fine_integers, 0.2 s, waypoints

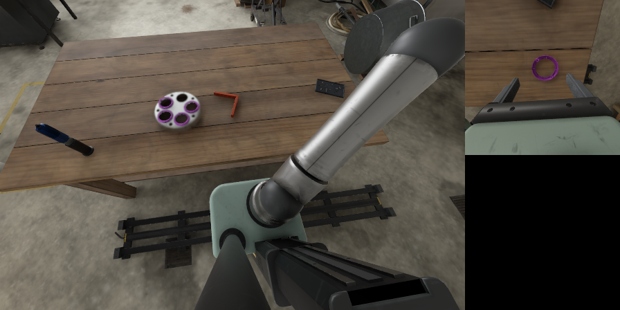R 385 -498 78, -1 0 -100, 6 -100 0, 98. Base. Camera -9 142 632, 40 -5 -91, -13 -99 0
38463,-49831,7782,31376,961,-103,9792,0,0,0

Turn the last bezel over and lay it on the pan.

38429,-50082,7694,31205,-3431,-77,9792,1,0,0
